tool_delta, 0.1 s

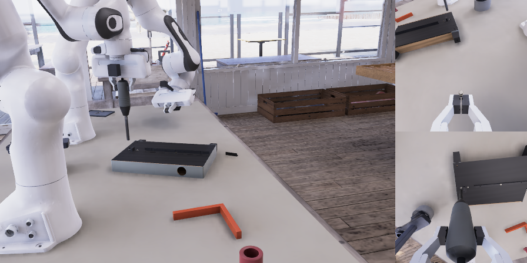R -253 222 1186, 1 100 3, 94 0 -34, 38. L -143 395 1532, -32 54 -78, -88 13 46, 2. Camera 486, -1 31 95, 100 4 0

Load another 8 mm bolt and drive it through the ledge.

R500500499500500500462 L522473536505510496502
